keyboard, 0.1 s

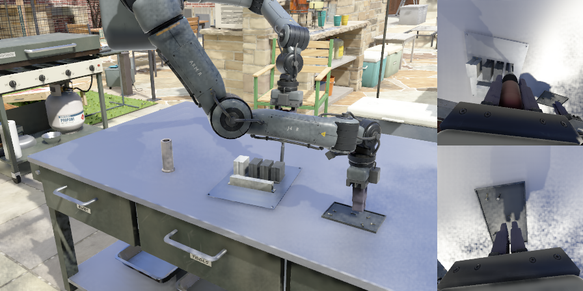R 366 564 987, 4 100 -3, 55 0 84, 10. L 203 434 1277, -7 99 -13, 90 0 -44, 34. Base. Camera 601, -1 36 93, 100 3 0

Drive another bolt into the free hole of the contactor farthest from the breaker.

L> s1 x24
